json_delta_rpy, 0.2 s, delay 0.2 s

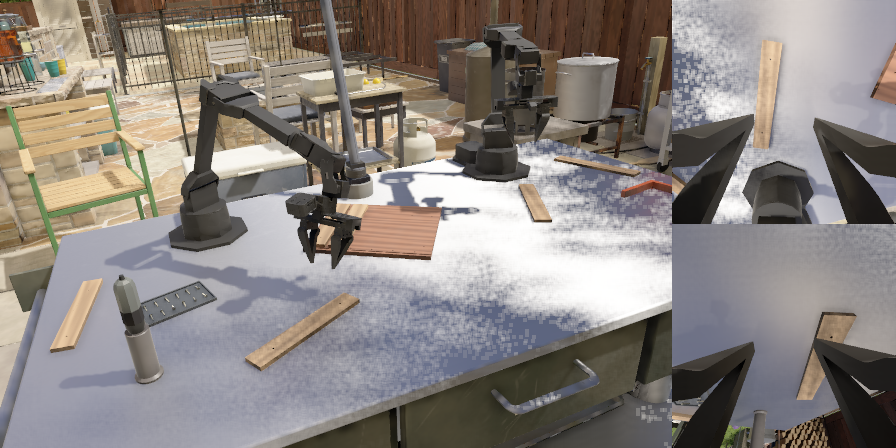R 484 -281 70, 19 -27 -94, 84 55 1, 54. L 326 347 191, 8 -3 -100, -42 -91 0, 54. Camera 1384 -551 574, -86 29 -41, 35 93 -8

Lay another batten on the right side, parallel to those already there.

{"right": {"position": {"x": 36.8, "y": -22.8, "z": -4.6}, "rotation": {"roll": -3.0, "pitch": -1.4, "yaw": -2.2}}}
